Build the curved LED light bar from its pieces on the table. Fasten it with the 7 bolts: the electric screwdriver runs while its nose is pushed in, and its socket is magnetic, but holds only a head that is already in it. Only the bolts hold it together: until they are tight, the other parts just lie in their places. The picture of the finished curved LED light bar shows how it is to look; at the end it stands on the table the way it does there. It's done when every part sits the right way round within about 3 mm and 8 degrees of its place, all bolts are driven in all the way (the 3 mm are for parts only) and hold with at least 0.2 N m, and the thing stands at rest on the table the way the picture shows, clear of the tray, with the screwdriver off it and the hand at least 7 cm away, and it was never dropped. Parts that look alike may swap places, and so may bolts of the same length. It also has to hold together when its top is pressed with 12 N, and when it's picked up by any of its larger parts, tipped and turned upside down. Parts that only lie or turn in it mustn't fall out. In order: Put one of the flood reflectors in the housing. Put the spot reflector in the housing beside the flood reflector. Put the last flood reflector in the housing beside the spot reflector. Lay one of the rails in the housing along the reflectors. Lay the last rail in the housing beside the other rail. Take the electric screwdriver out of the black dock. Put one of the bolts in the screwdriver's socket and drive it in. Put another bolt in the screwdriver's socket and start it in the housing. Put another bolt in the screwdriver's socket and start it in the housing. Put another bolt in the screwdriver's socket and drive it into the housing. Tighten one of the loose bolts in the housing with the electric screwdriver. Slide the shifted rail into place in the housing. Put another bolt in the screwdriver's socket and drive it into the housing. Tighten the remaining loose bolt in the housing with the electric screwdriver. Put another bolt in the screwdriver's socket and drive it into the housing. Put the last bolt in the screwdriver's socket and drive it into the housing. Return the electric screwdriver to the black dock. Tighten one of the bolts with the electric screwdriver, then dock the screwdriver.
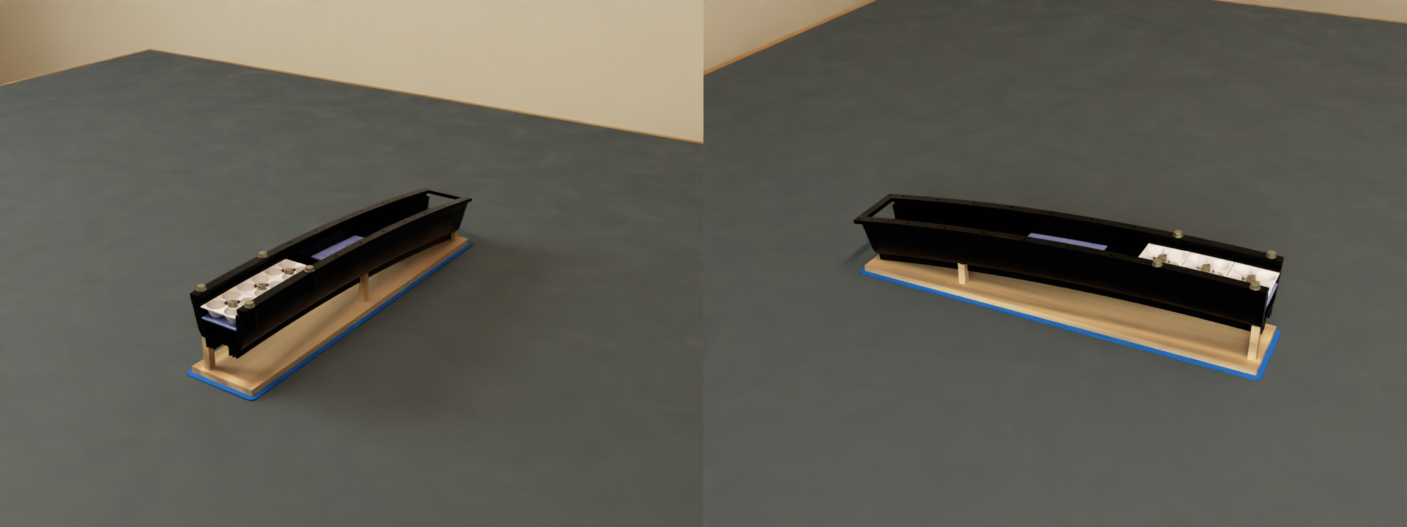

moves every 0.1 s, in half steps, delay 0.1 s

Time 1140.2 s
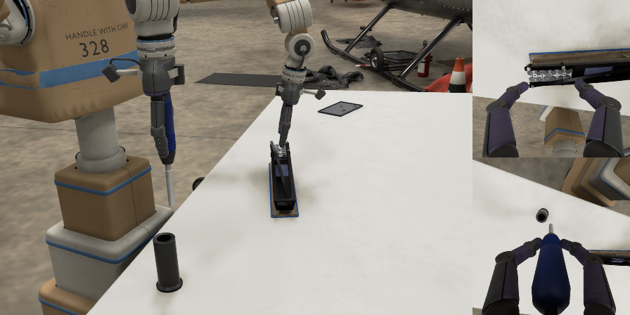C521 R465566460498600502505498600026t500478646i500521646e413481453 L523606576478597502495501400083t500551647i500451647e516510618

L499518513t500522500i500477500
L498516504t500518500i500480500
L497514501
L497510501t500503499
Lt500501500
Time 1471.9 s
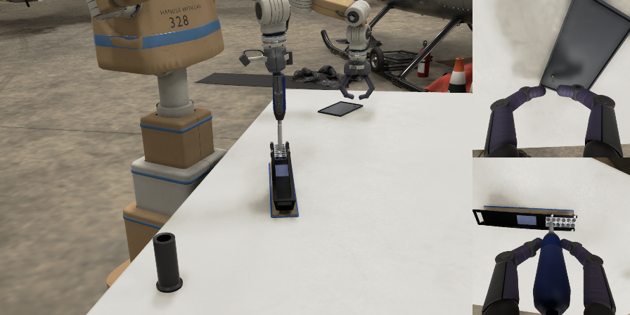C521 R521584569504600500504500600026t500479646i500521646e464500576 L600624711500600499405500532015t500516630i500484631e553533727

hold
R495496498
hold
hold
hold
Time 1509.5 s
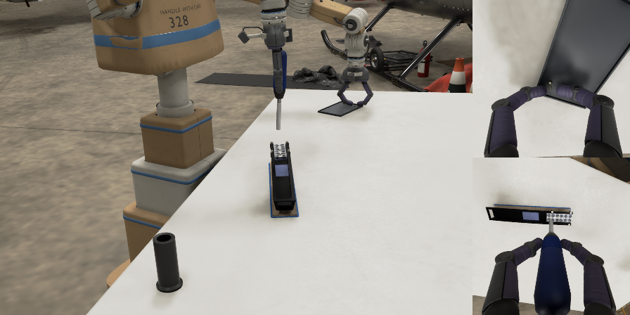C521 R521570569504600500504500600026t500479645i500522646e465496578 L599630712501600500406501535013t500515630i500485631e552537727

L484498502
Li500498502
hold
hold
Li500499501
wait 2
Li500500501
Le494510480
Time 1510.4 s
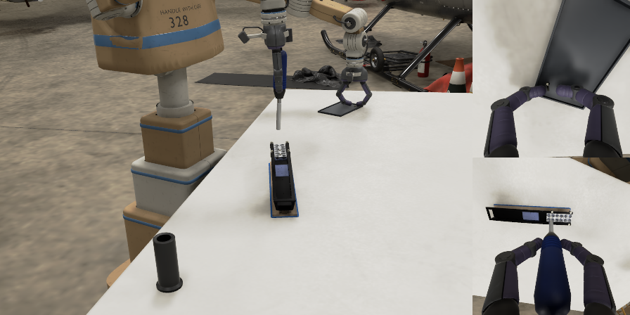C521 R521570569504600500504500600026t500479645i500522646e465496578 L598630712501600499407501536014t500515630i500484631e552537730

hold
hold
Lt500498500i500501500
L488498501i500503499
L488498501499500502500t500498499i500505498
L490498502t500498499i500505498
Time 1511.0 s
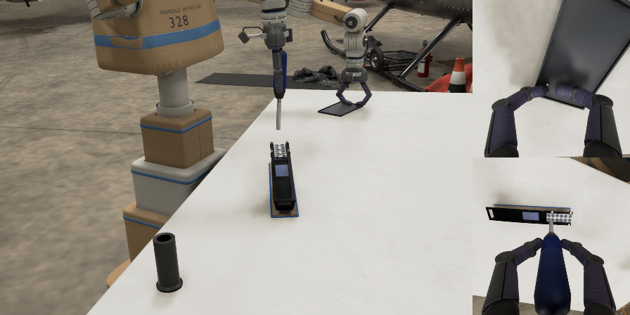C521 R521570569504600500504500600026t500479645i500522646e465496578 L598630711501600499407501536011t500514630i500486630e552538728

Lt500498499i500504498
L491496500t500498499i500503499
L490496502t500498500
L490498502t500500502i500497503
L490500502t500500502i500497503
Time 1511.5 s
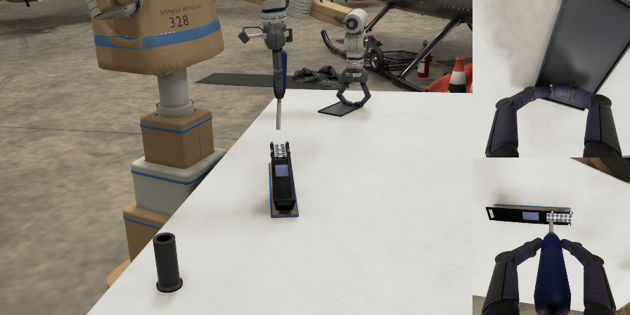C521 R521570569504600500504500600026t500479645i500522646e465496578 L598631711500600499407500536002t500511628i500492628e551538726

Lt500500501i500500501
Lt500498499i500503499
hold
L490498502
Lt500499500i500502500
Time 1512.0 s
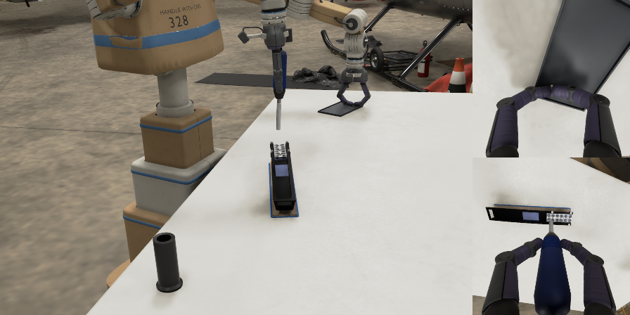C521 R521571569504600500504500600026t500479645i500522646e465496578 L598631711500600499407501535000t500509628i500493628e551538726

hold
Li500502500
Lt500499500
Li500503500
hold
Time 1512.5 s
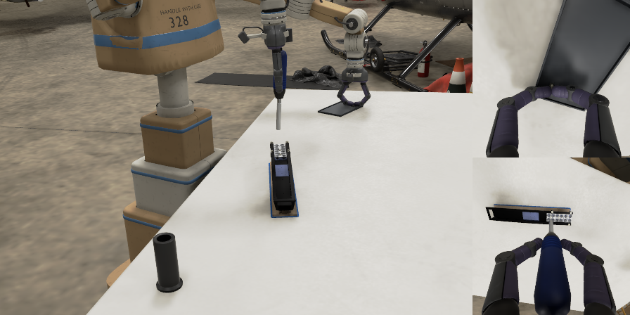C521 R521570569504600500504500600026t500479645i500522646e465496578 L598631711500600499407501536000t500509629i500494628e551538726

hold
Lt500498499i500503499e493508473
hold
hold
Li500504498
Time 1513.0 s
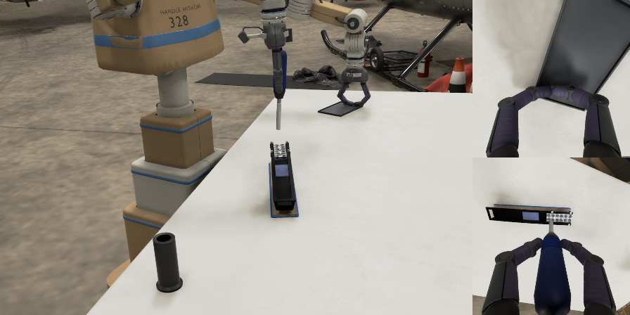C521 R521570569504600500504500600026t500479645i500522646e465496578 L598631711500600499406501535000t500509629i500494629e550539723

Lt500496498i500507497
hold
hold
Lt500495498i500507496
hold
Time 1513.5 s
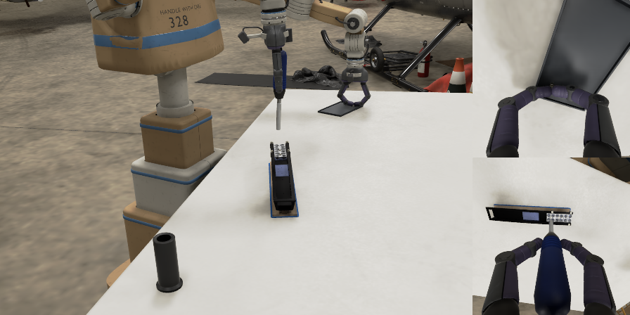C521 R521570569504600500504500600026t500479645i500522646e465496578 L598631711500600499406501535000t500508629i500494629e550539723

hold
L488498503i500508496
hold
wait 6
Lt500493495i500513492
Lt500489492i500519486
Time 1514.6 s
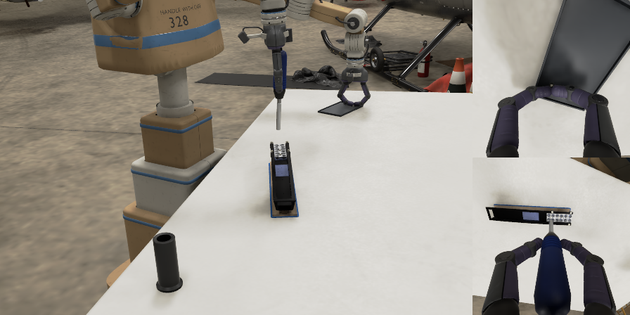C521 R521570569504600500504500600026t500479645i500522646e465496578 L598631711500600499407501535000t500508629i500494629e550539723

Lt500488492
L488494503i500520485e501500507
L488490503t500487491i500521485e505496518
L490486502i500521484e507492523
L490480502t500486490i500522483
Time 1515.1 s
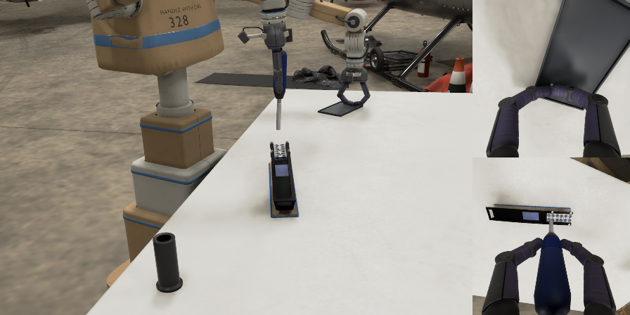C521 R521570569504600500504500600026t500479645i500522646e465496578 L598630711500600499406500535000t500508630i500494629e551538727

L490476502t500485489i500523482
L490478502
L491484500t500484489i500524481
hold
Lt500484488
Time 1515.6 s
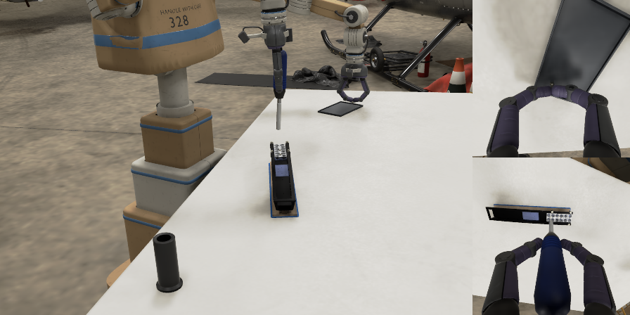C521 R521570569504600500504500600026t500479645i500522646e465496578 L598627711500600499407500536000t500508630i500494630e553536732

Li500524480
hold
hold
hold
hold
hold
hold
hold
hold
hold
hold
hold
hold
hold
hold
hold
hold
hold
Li500524479
Ri500477491
hold
hold
hold
hold
hold
hold
hold
hold
hold
hold
Lt500485488
hold
hold
hold
hold
hold
hold
hold
hold
hold
hold
hold
Lt500485489
hold
hold
hold
hold
hold
hold
hold
hold
hold
hold
hold
hold
hold
hold
hold
Li500524478
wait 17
L488496497
L481496489497500503500
L466494474491500505500
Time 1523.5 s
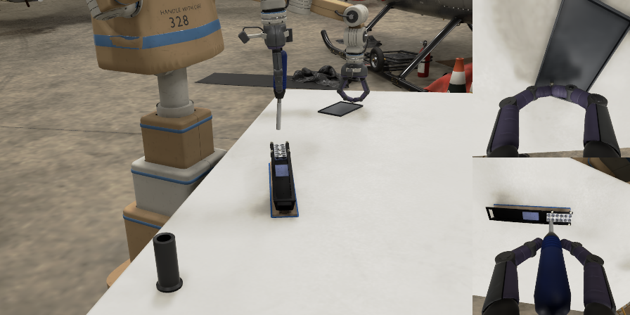C521 R521570569504600500504500600026t500479645i500522646e465496578 L597627711500600499407500536000t500508630i500494630e553536732

L453494459484500506500
L444494450481500507500
L441494447479500508500
L440492444479500508500
L441492442479500508500
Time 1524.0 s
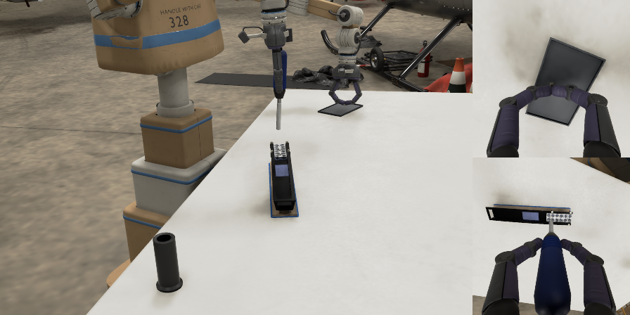C521 R521570569504600500504500600026t500479645i500522646e465496578 L587626700495599487407500536000t500508630i500494630e552539741

L442492445479500508500
L442494445478500510500
L441494447478500510500
L443494446479500508500
L443494446479500508500
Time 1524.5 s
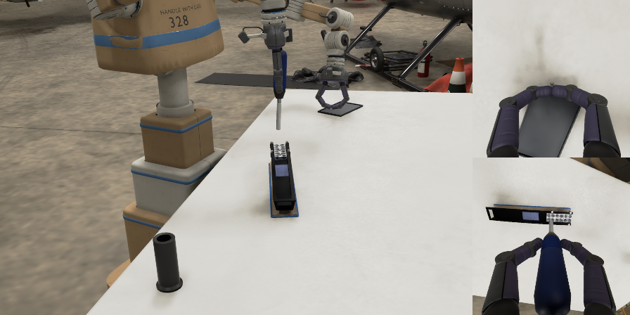C521 R521570569504600500504500600026t500479645i500522646e465496578 L572625686488594469406500535000t500508630i500494630e550544748

L444494444479500508500
L444494444479500508500
L443492446479502508500
L443492446479502508500e490520498
L443494446479500508500
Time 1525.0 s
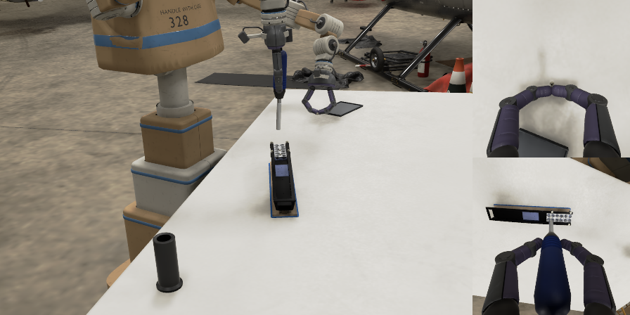C521 R521570569504600500504500600026t500479645i500522646e465496578 L559624671482587453407500536000t500508630i500494630e546551750

R492498507503502499500e496496498 L443494446479500508500
R489502515506504496500 L445496447479500508500
R483506532512510492500e472496465 L443496446479500508500
R480510550520514489500e460500453 L442496445479500508500
R477508564527518488500e454504451 L442496445479500508500
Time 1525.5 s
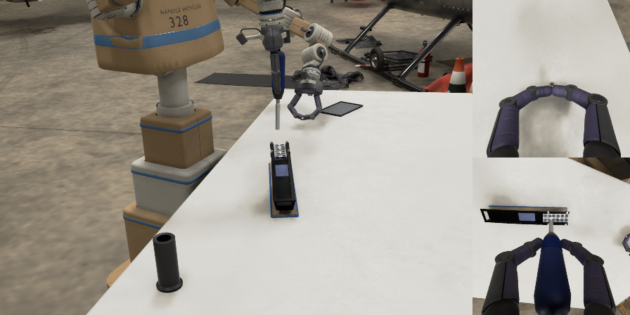C521 R520572572507600504507496600026t500479645i500522646e461495574 L545623656476575439407500536000t500508630i500494630e542558749

R477510571531520490500 L442496443479500508500
R475510574533520491500 L445496442479500508500
R475514574533520491500 L447498443479500508500t500485490
R475514574533520491500 L447498443479500508500
R479514572533520491500 L448498446479500508500i500525477
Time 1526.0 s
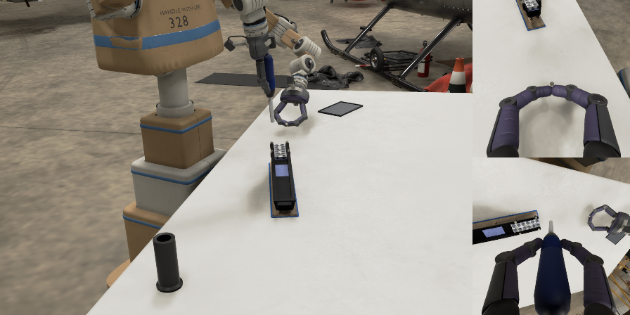C521 R515575591518595526522471593026t500479645i500521646e449501561 L530622641471561426407499537000t500508630i500494630e536566744

R482522569531516494500 L456506456482500505500
R487536567526512496500 L470520473t500486490i500522483
R500550559517508497500e507546499 L487526490496498500500
R501490494497498501500 L500494504500500500500i500522482e503498499
Lt500485489i500523482
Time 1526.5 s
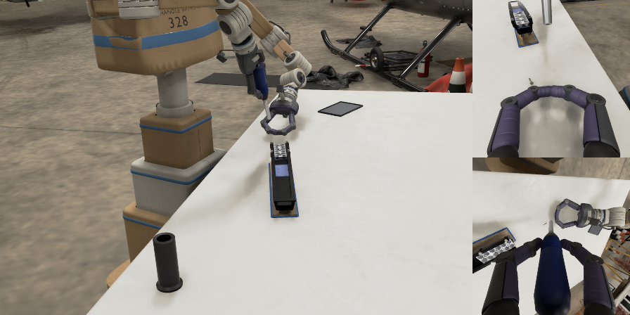C521 R512584608526586543532450580026t500479645i500521646e443514555 L521626631468551420407500537000t500505629i500496629e530572739

R495474482496498500500 L501490507
Lt500486489
Lt500488491i500520485
Li500519486
hold
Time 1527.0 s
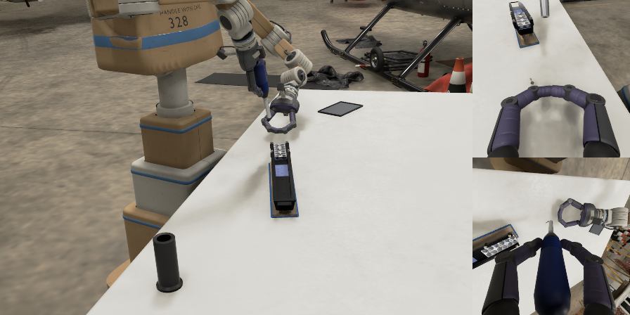C521 R512580604525588541531453583026t500479645i500521646e443511555 L522624632468551420407499537000t500505629i500496630e531572740

L499496502
hold
hold
hold
hold
hold
Ri500478492
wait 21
R496490498 Lt500489493i500517488
R494482493 Lt500490493i500516489
R491464485 Lt500492494i500514491
R488448477 Lt500492495i500513492
R482444472497500501500 L500486504498500499500t500495496i500510493
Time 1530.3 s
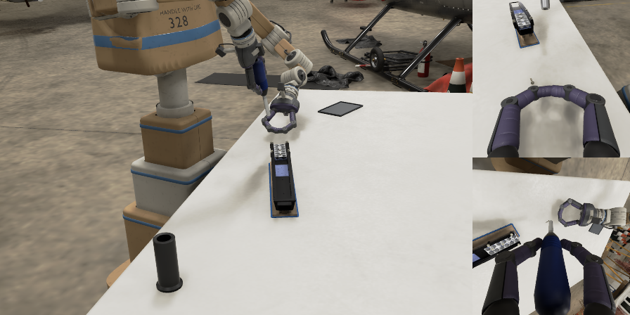C521 R511577602525588541531453583026t500479645i500521646e441509555 L522624632468551420407499537000t500505630i500496630e531572740

R476450470497502503500 L502470505496500500500t500499498i500503497
R476466476491504505500 L505454513t500511502i500489500
R481480483485506509500 L509442524t500515502i500484501
R486492492482506510500 L512434532t500510501i500487501
R488498497482508510500e520472518 L510432535t500514499i500484501
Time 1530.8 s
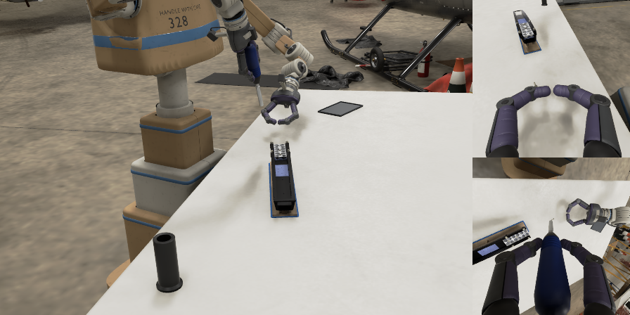C521 R506567595524591535534458584026t500479645i500521646e437502554 L523616634468550419407500537009t500514631i500488630e533570744

R486502496482508510500e520466520 L506450525i500488500
R485504495480508511500e521464522 L501476512
R485506495481508509500e520464524
R485508495481508509500
R483506494481508509500e521474522
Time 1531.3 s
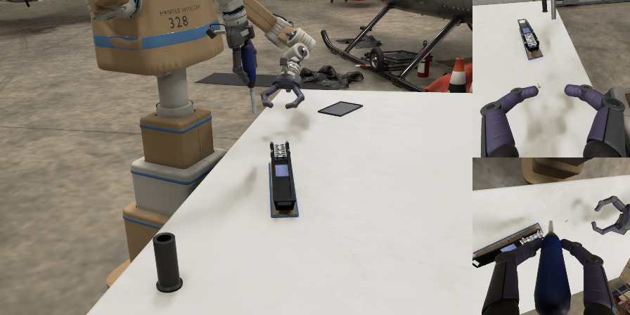C521 R503569593517597517544478587026t500479645i500521646e442493559 L525606639468550419407500537040t500528630i500472631e536566750

R482508496481508509500e522472525
R482508496483510508500
R482508496483508508500e521478527
R486504496484506506500
R488502497489504506500e516480523
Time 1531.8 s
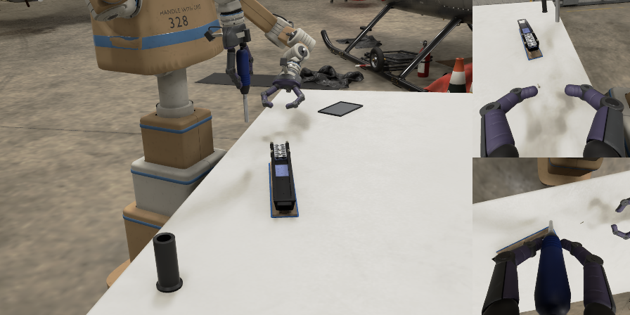C521 R499572591510599502551493586026t500479645i500521646e446488564 L525606639468550419407500537040t500528630i500472631e536566749

R494500499495502502500
R496498500i500477491
hold
hold
hold
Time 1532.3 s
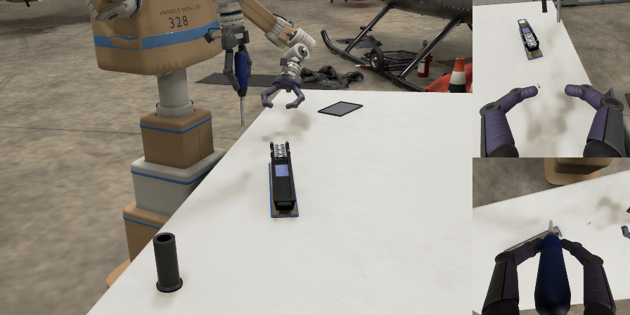C521 R498573590508600496553499585026t500479645i500521646e448486567 L525606639468550419407500537040t500528630i500472631e536566749

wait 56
Lt500499500i500501500
L498494504501502494500
L500490504499506487500t500496500i500504500
L503486508501514474500t500496499i500504499
L502482510502520466500t500494498i500508497
L503478512503524460500t500492497i500512495
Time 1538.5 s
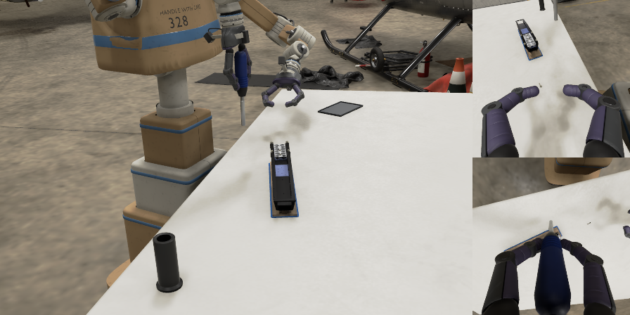C521 R498573590508600496553499585026t500479645i500521646e447486567 L525605640469553421409509541034t500525630i500475630e537565750

L503478512504528458500
L506480511503530460500t500493498i500509497
L506482511506532459500t500495499i500505499
L513484515508542449500t500494499i500506499
L521486516509554441500t500494499i500507499
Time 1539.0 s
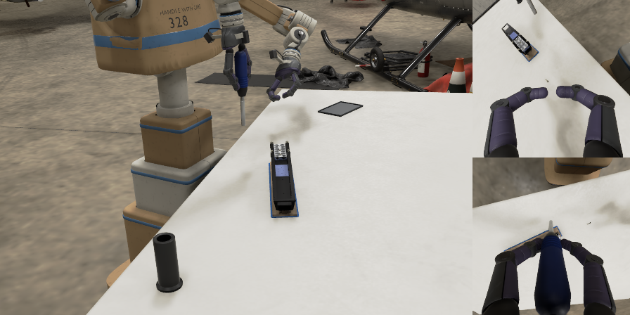C521 R498573590508600496553499585026t500479645i500521646e448486567 L527601644473567431435540565008t500514626i500489625e545554745

L532492517511566437500t500495500
L536496517512574435500t500506504i500492506
L536496517515578439500e527428440
L538496517518580442500e524414436
L539496516520584446500e517404433
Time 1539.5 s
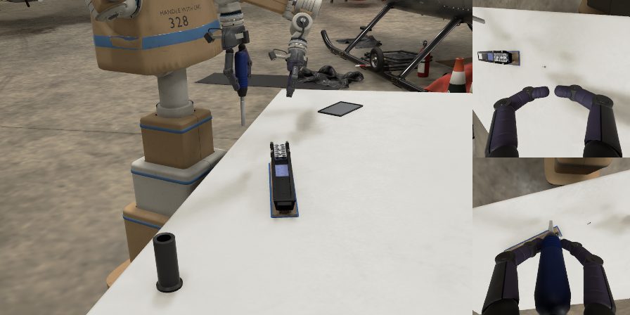C521 R498573590508600496553499585026t500479645i500521646e447486567 L535600648479585451503551586011t500515629i500487629e551542735

L536496517521586453500e508402429
L536496517523588458500e497404424
L538496517526592461500e484414420
Re505494504 L536498517527590469500e474426416
L533498515526582477500
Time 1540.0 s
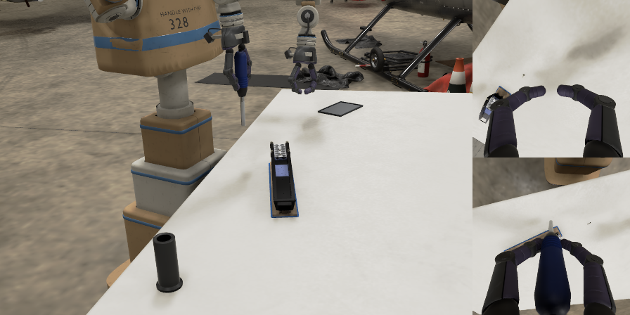C521 R498573590508600496553499585026t500479645i500521646e447486567 L546601653491598481580519557016t500517630i500484631e552518718

L528496511521564483500
L516500509515542491500
L506496505509520495500
L501496503503508497500
hold
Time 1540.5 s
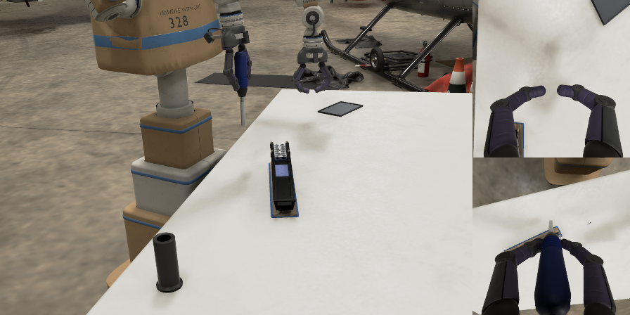C521 R498573590508600496553499585026t500479645i500521646e447485567 L553601655498600500599502514016t500517630i500484631e547510705

hold
hold
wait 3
B500499500
B499490498
B498475495
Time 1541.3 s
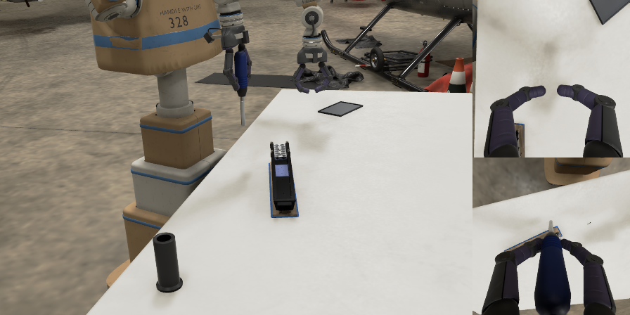C521 R498573590508600496553499585026t500479645i500521646e447485567 L553601655499600500599501513016t500517630i500484631e547510705

B497460492
B496450489
B496444488
L498498504 B496444488
B496451490
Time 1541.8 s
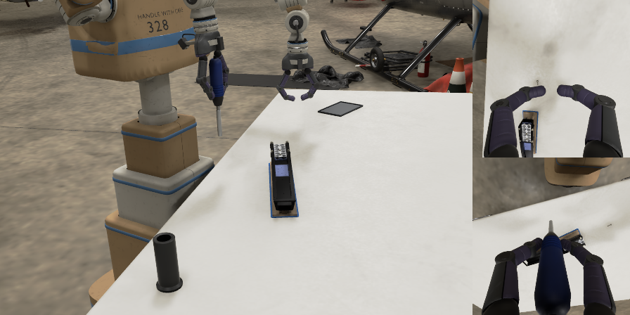C521 R480573569508600496556499583026t500479645i500521646e431485550 L538600632499600500599501510016t500517630i500484631e535510685

B497463492
B498479495
hold
hold
hold
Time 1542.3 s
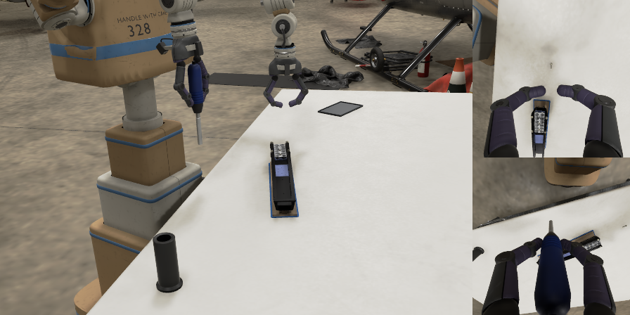C521 R471573559508600496557499582026t500479645i500521646e420485538 L529601621499600500600501508016t500517630i500484631e526510671

hold
hold
hold
hold
hold
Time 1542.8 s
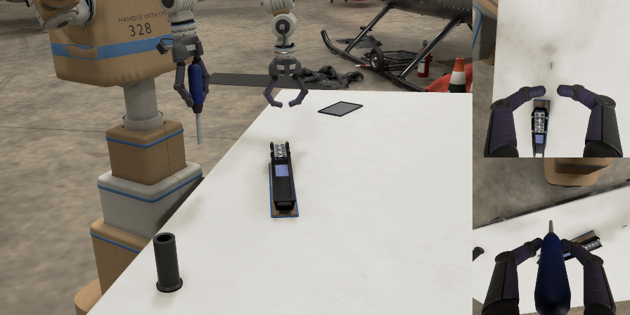C521 R471573558508600496557499582026t500479645i500521646e419485538 L529601620499600500600501508016t500517630i500484631e526510670

hold
hold
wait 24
L497508501
L498538499
L499562497
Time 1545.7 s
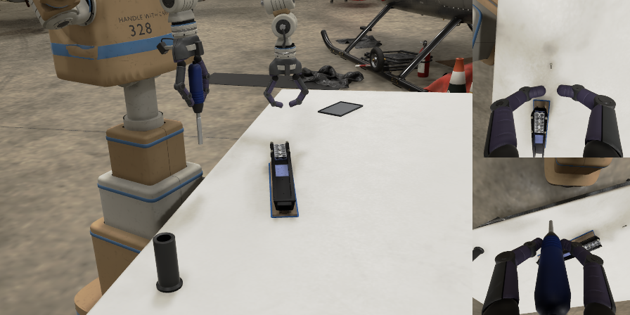C521 R471573558508600496557499582026t500479645i500521646e419485538 L529601620499600500600501508016t500517630i500484631e526511670

L498572499
L496572498
L495572498
L494558499
L495532502499502497500
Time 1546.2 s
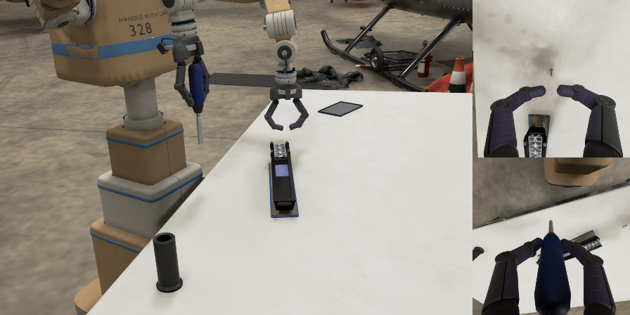C521 R471573558508600496557499582026t500479645i500521646e419485538 L529620619498600501600502508016t500517630i500484631e523523666

hold
L498498504498500499500
hold
hold
hold
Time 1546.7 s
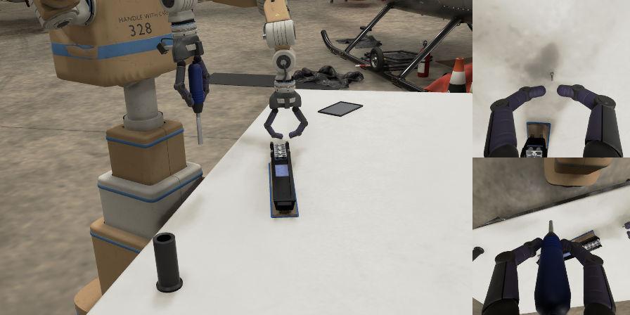C521 R471573558508600496557499582026t500479645i500521646e419485538 L529624619499600500600501508016t500517630i500484631e523526666

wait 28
Lt500498500i500501500
L498508504
L499524506t500499500
L500530509
L501526507
L499516506
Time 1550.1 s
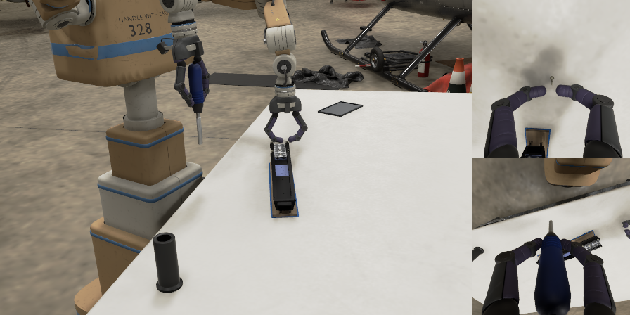C521 R471573558508600496557499582026t500479645i500521646e419485538 L529629620499600500600501508014t500515630i500485631e522530665

L498506504
hold
hold
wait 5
L498500504
L498502505
